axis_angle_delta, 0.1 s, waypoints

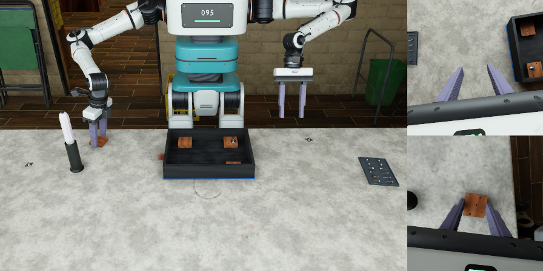R 417 -429 16, -6 -16 -98, -95 31 1, 51. L 460 300 150, 42 0 -91, 0 -100 0, 59. Base. Camera 1538 -31 781, -83 1 -56, 1 100 0

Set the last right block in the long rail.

right position: 0.0 0.0 0.3; rotation: 0.38 -0.28 0.88 1.0; gripper: 4.1
left position: 0.0 0.0 0.0; rotation: -0.28 -0.92 0.29 0.7
base: 0.0 0.0 0.0
